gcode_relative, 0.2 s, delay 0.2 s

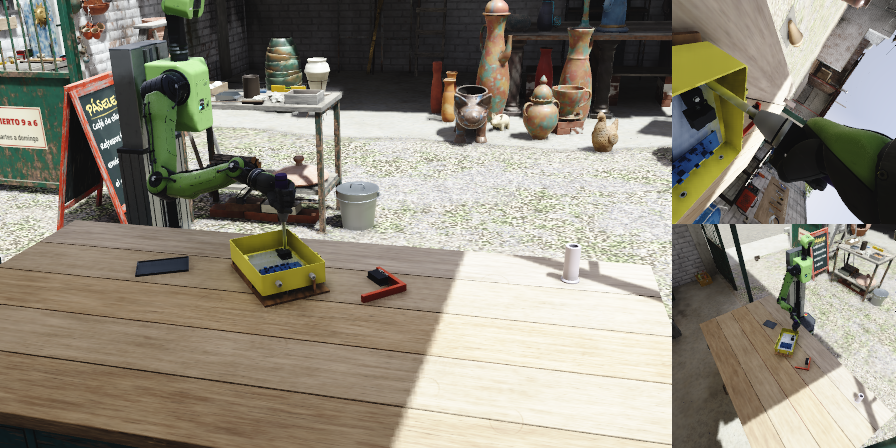R 644 -508 948, 50 -85 -14, 84 52 -13, 0, tips 37 65 103, 20 34 72, 6 34 72, -9 30 68. Base. Camera 1367 -2143 1590, -31 88 -37, 95 32 -3

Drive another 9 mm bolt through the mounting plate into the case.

G91 G1 X0.0 Y-0.2 Z0.7
M100 (index) 0.1 0.9 0.8
